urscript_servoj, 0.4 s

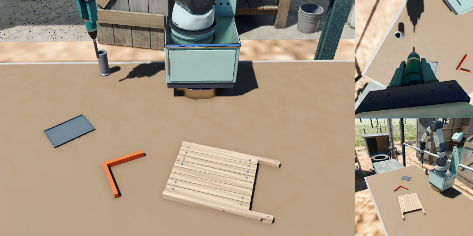R joints 58 13 -33 125 9 47 -55, 16 -381 303, -1 4 -100, 65 76 2, 37. Camera 1209 -91 915, -74 0 -67, 1 100 0
servoj([1.0100, 0.2247, -0.5701, 2.1756, 0.1546, 0.8212, -0.9680])
rq_move(155)

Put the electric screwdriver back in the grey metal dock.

servoj([1.1961, 0.2400, -0.6195, 2.1811, 0.1959, 0.7793, -1.2321])
rq_move(255)
